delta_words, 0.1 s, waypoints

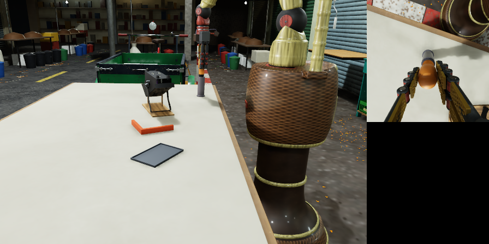R 104 221 1686, 0 100 0, 33 0 -94, 36. Base. Camera 400, 0 31 95, 100 -1 0

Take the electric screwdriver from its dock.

R up 15 away 1 ccw 1 close 16 B500499500
